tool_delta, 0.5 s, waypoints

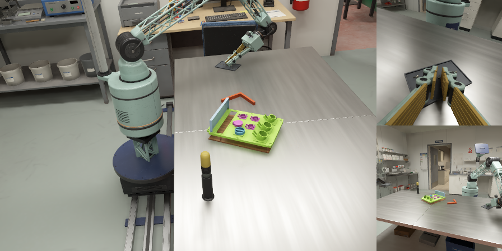R 191 920 2022, -79 52 -33, -38 0 92, 11. Base. Camera 1708, -5 57 82, 100 9 0

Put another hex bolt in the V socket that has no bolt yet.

R500500500500500500489 B500500500
